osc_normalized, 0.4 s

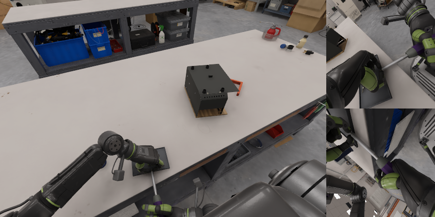R 205 -14 37, 31 86 40, 34 29 -89, 0, tips 35 64 103, 20 39 66, 5 37 67, -9 32 64, -23 35 64. L 329 -101 2, -13 0 -99, 24 97 -4, 4, tips 18 -34 106, 18 -62 107, 7 -44 67, -10 -42 58, -22 -41 53. Base. Head -26 46. Camera 93 -37 607, 62 -31 -72, -44 -90 0

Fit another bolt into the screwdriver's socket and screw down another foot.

[-0.027, 0.016, 0.013, 0.000, 0.000, 0.000, 1.00, 0.000, 0.000, 0.000, 0.000, 0.000, 0.000, 0.006, 0.000, 0.006, 0.000, 0.000, 0.000, 0.000, 0.000, 0.000, 0.049, -0.005, 0.147, 0.000, 0.000, 0.000, 0.85, -0.003, -0.010, -0.004, -0.003, 0.007, 0.002, -0.004, 0.005, 0.020, 0.001, 0.005, 0.029, 0.009, 0.013, 0.028, 0.000, 0.000, 0.000, 0.000, 0.000]
